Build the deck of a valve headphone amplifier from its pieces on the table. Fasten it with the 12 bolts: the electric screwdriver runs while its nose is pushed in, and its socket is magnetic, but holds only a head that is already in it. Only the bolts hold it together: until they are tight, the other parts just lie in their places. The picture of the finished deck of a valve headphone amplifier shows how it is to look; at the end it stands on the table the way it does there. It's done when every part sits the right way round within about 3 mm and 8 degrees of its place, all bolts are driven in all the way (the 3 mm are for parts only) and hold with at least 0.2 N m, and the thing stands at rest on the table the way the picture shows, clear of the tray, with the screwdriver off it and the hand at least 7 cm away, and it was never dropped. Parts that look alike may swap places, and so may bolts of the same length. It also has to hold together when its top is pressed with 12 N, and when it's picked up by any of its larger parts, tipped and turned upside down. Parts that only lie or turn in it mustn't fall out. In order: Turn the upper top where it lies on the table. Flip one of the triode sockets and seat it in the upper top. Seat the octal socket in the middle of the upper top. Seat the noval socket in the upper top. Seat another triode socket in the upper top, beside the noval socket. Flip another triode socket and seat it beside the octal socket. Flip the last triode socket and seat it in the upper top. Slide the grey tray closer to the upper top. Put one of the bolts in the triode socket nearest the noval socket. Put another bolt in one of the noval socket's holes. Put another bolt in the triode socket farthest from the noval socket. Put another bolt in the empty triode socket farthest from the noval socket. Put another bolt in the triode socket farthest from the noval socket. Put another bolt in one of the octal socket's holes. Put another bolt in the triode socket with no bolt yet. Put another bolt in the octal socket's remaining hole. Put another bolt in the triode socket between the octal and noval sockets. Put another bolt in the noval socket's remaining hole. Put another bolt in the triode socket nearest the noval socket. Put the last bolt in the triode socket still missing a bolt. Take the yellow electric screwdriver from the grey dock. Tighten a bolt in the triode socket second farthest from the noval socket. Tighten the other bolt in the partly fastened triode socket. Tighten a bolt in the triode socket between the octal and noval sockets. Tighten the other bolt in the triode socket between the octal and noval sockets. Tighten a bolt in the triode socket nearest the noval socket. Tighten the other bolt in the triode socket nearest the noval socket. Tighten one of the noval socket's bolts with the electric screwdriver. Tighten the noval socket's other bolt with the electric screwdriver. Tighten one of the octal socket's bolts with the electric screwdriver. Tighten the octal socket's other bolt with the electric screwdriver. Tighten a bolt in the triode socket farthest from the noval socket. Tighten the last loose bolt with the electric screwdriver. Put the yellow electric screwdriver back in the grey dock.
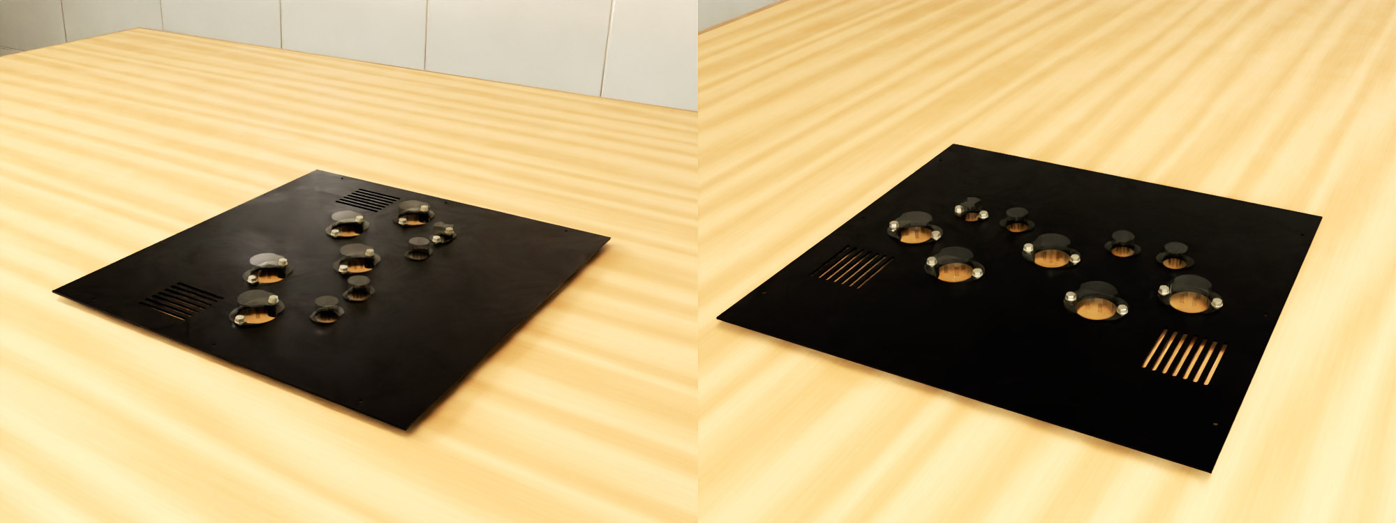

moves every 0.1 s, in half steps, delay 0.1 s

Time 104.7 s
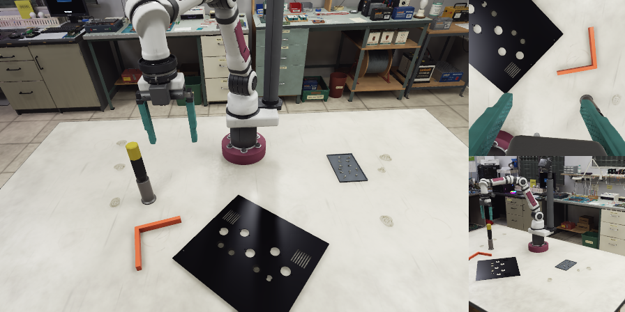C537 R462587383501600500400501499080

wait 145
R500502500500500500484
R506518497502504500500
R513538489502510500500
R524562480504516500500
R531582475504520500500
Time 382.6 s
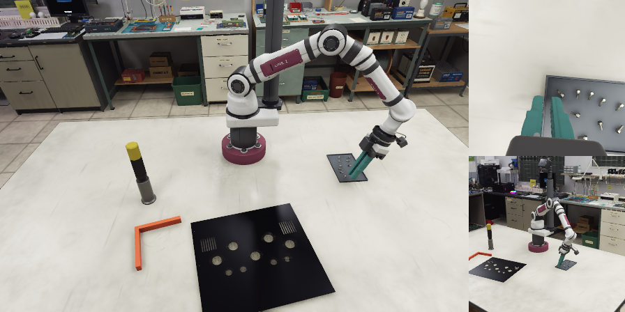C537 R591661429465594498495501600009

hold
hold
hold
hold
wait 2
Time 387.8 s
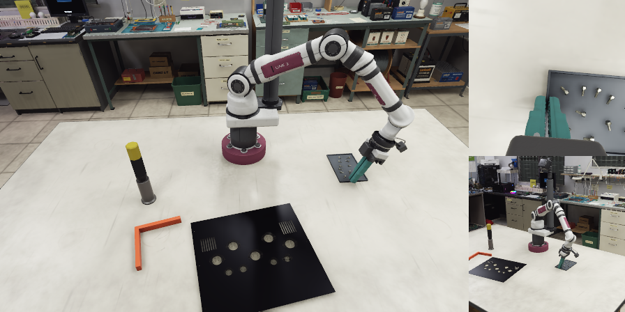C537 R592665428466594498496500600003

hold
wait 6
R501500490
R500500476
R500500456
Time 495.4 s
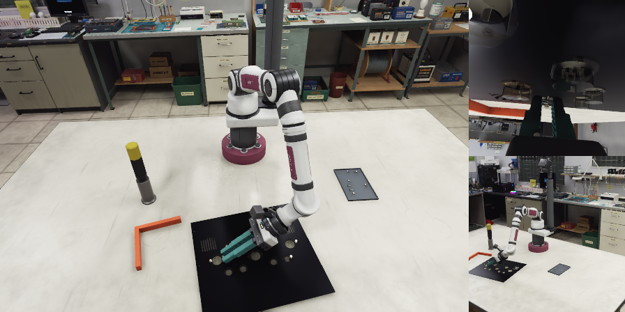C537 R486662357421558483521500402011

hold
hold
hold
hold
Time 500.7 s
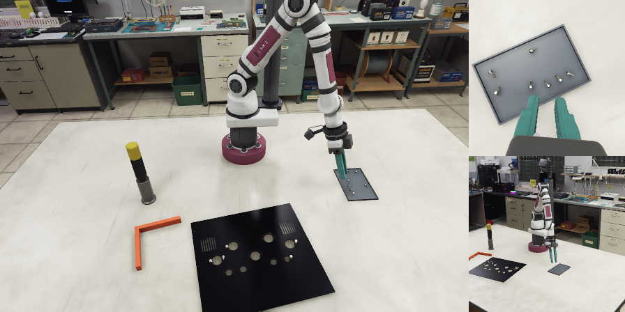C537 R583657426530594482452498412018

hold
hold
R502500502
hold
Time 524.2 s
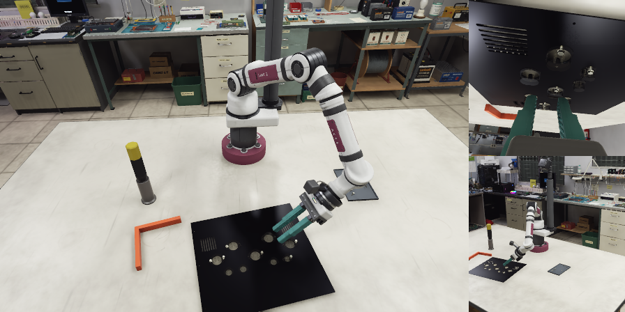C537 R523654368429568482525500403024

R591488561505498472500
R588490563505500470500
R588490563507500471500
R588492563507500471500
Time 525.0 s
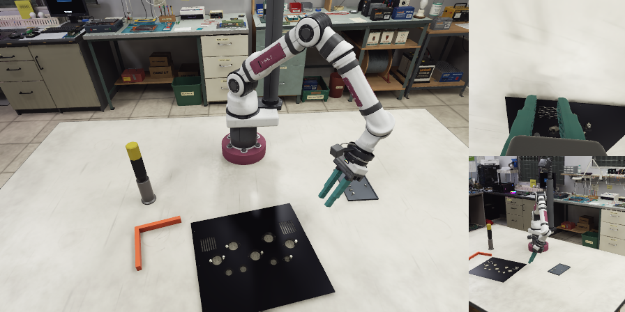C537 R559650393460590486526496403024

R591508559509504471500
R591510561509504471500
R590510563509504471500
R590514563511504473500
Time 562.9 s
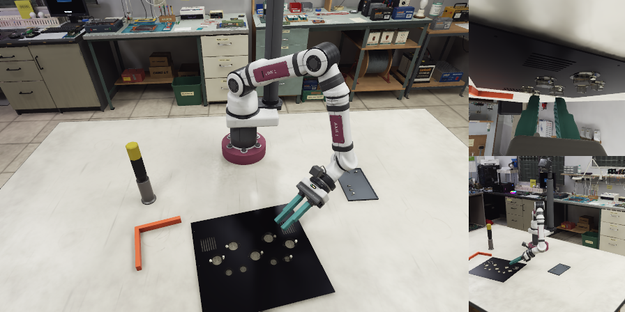C537 R525654377427550453553498415017

R586486572513506467500
R584490572513506465500
R581494574516508463500
R581496574516510463500
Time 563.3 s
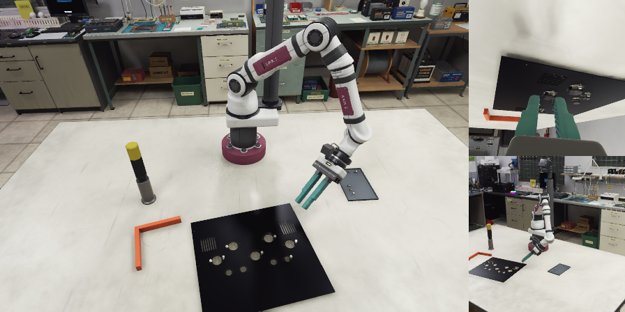C537 R542651392439568459550493414017

R586496572516510463500
R588498571518510464500
R586500570520510464500
R584504570520510464500
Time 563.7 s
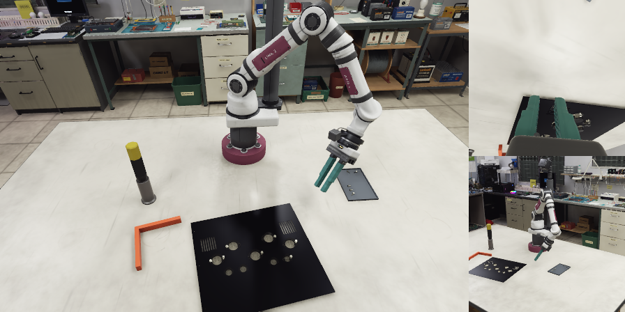C537 R559650406456585470542490410017

R584508570519510466500
R586510572519510466500
R586512572519510468500
R586514572521510468500
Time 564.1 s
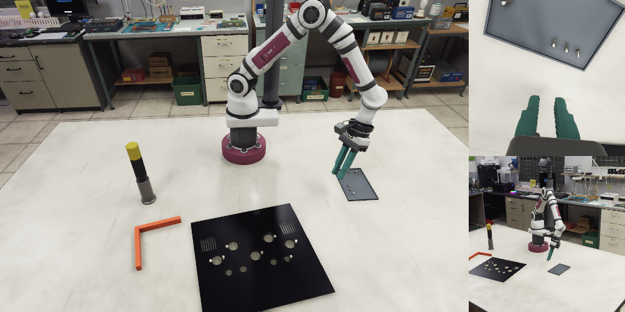C537 R576651421476596483534492406017

R582522572521510470500
R578528568519510474500
R558536550514508479500
R534542527509506487500
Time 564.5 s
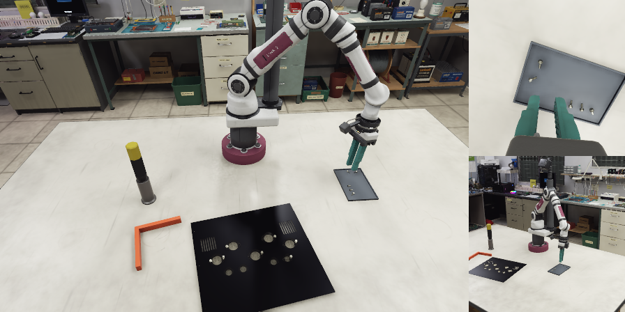C537 R592655435494600496526498404017

R515532511
R506514505
hold
hold
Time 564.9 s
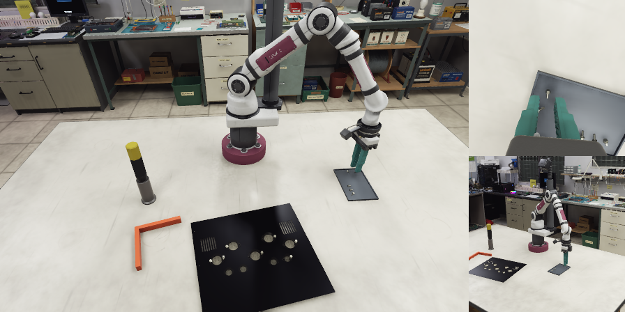C537 R597661438499600500524500403017

hold
hold
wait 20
R500502500500500500493
R502510500
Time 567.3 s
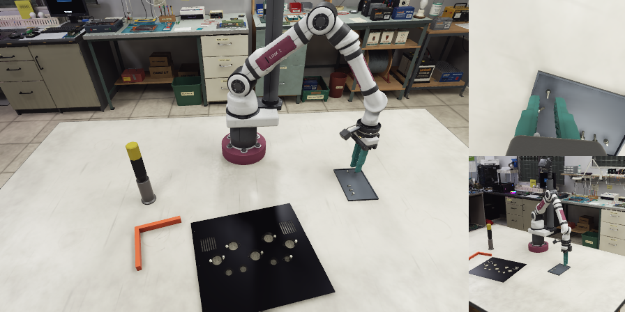C537 R597661438500600500524500403017

R502516500
R502518500
R502516500
R502514500
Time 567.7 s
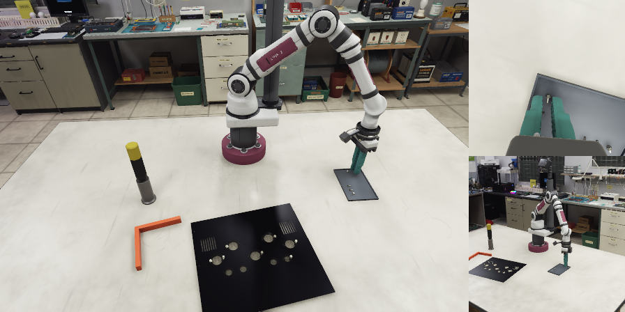C537 R597664438500600500524500403010

R502510498
hold
hold
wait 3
R500504500500500500490
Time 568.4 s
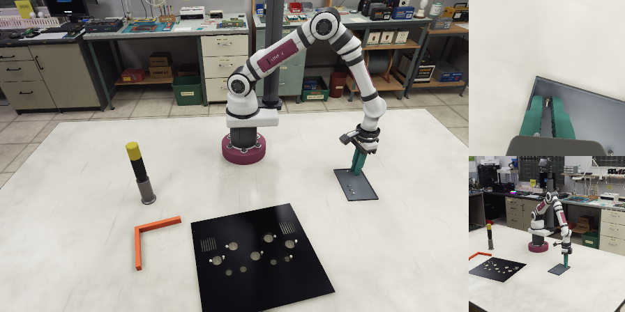C537 R597666438500600500524500403010

hold
hold
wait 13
R500496500
R500476502
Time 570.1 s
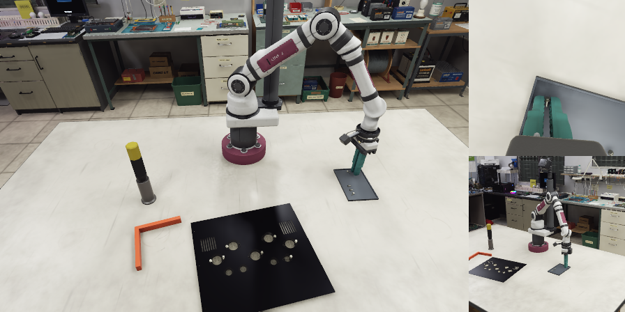C537 R597666438500600500524500403006

R498462500500510500500
R497468494500534500500
R495482489500558500500
R497492486500568500500
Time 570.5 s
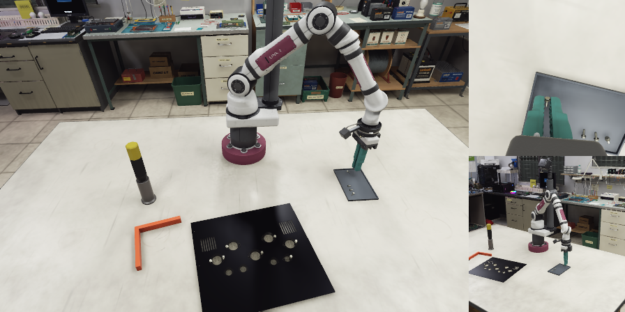C537 R597660438500600500514500401006

R497496486500570500500
R496500484500570500500
R496502484500572500500
R496502484500572500500
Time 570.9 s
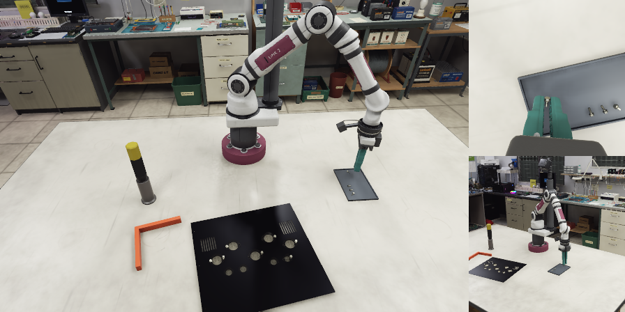C537 R596659435500600500465500406006

R495502485500570500500
R495504485500570500500
R495504485500570500500
R495504485500572500500
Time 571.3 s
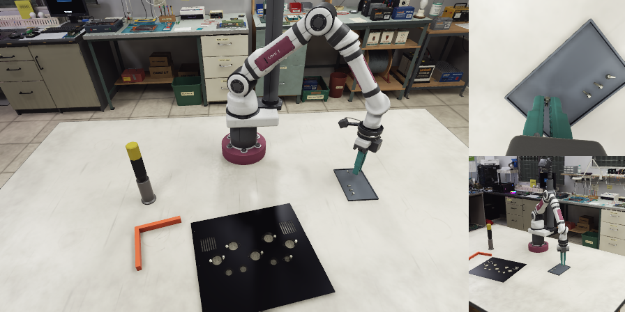C537 R595660432500600500424500435006

R495504485500572500500
R495506485498572500500
R493506485498570500500
R495508487500566498500
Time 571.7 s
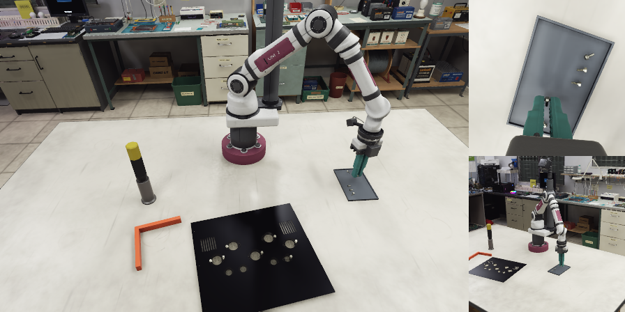C537 R595661429500600500402500481006

R495510489500560498500
R497516492500546500500
R497518494500530500500
R498516498
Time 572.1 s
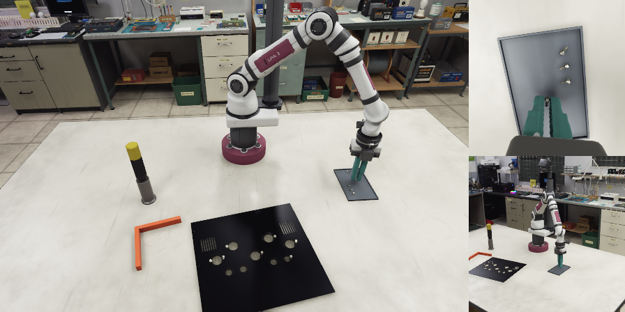C537 R594663427500600500402500522006

R500512500
hold
R500504500
hold
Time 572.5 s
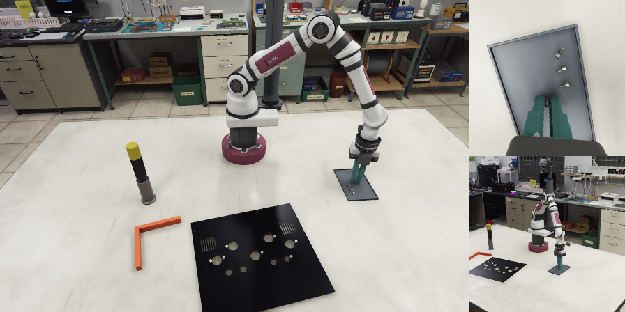C537 R594666427501600500404501528006

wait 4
R500500500500500500515
R500500500500500500505
hold
hold
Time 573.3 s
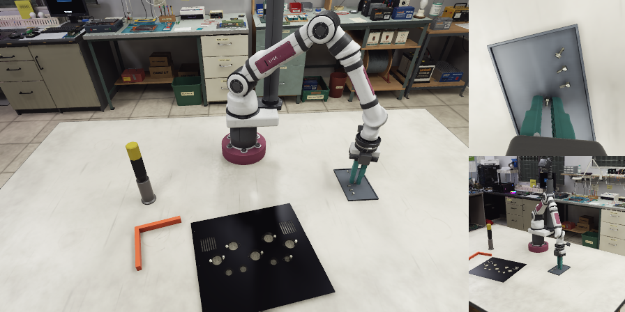C537 R594666427501600500404501528017

hold
hold
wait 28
R500496500
R500480500504500502500
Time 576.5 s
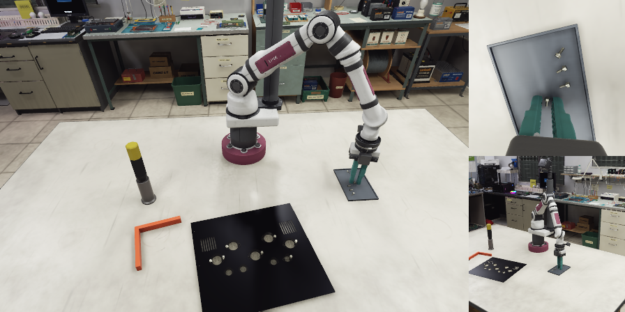C537 R594666427501600500404501528011

R498466498510500505500
R497466494529500507500
R497474490550502507507
R495482489566502500500
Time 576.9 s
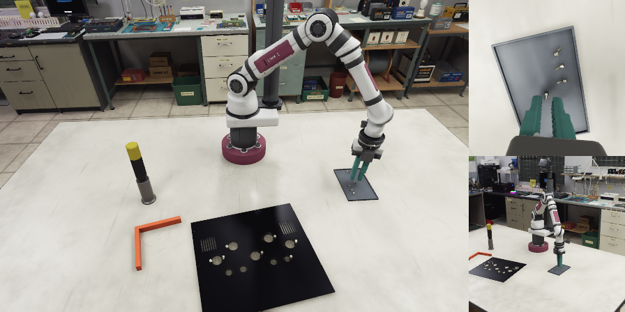C537 R593660426498600509404495528011

R495488489571504491500
R497492490572508479500
R497496492569510470500
R499502494566514466500
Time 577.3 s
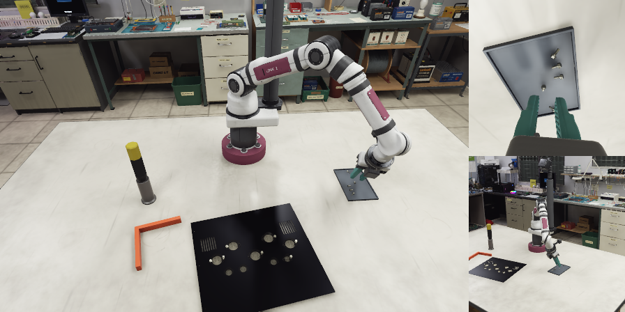C537 R592657424504585553404488526018

R498508496558514465500
R500520500541512472500
R502526504524510482500
R502520504511506493500
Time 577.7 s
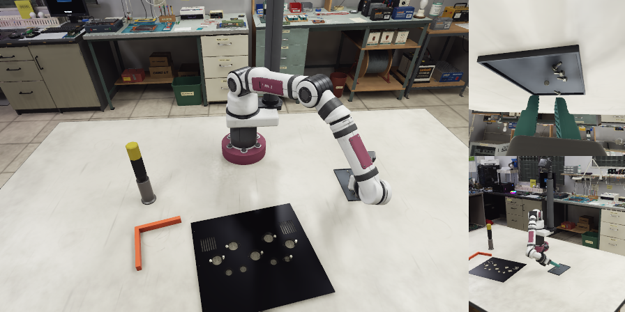C537 R592658423525555580405498531018

hold
hold
R500500500500500500500
hold
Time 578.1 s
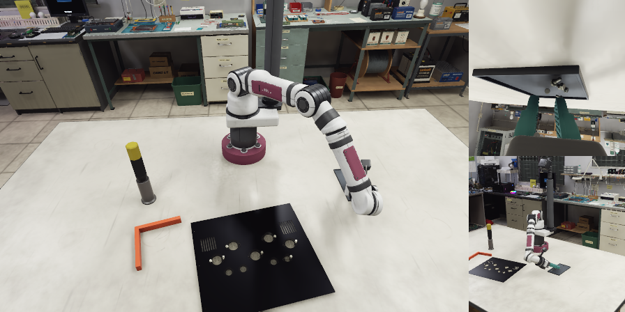C537 R592661423529550582406500533018

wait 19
R500500500500500500493
R500504504500496500500
R503508508500492500500
R505512513500492500500
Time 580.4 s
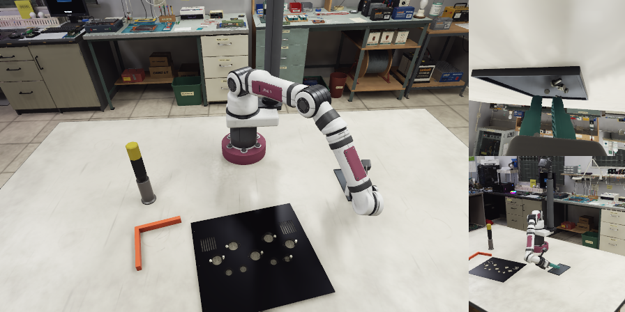C537 R592661424527550582405500532011

R505510513
R503510510
R503508506
R502506504
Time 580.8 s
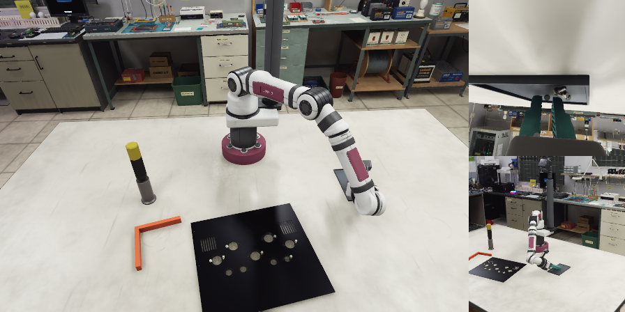C537 R593663426525550583404500529011

R500502502500500500489
hold
hold
hold
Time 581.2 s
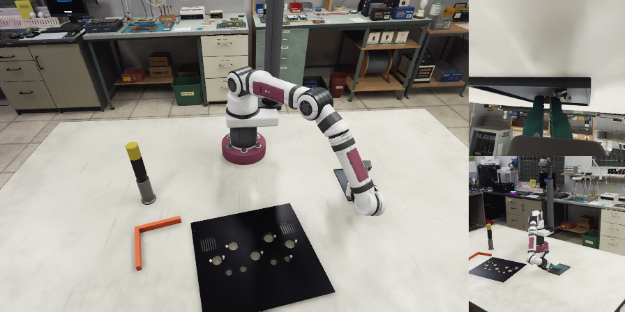C537 R593664426525550583404500529006

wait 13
R500486500
R498466500498498498500
R477456484491494487500
R447460463483490472500
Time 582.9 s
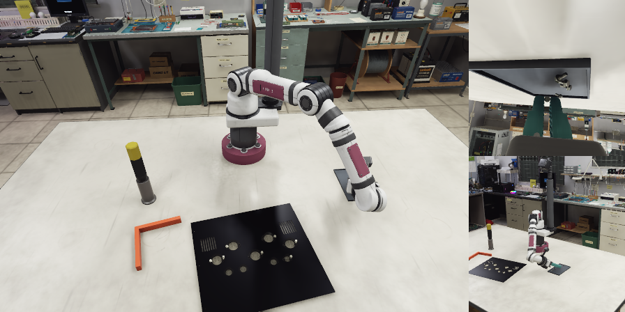C537 R593659426525551582404502528006

R425468445474484459500
R416476438468480455500
R410480433462476454500
R408482433460474456500
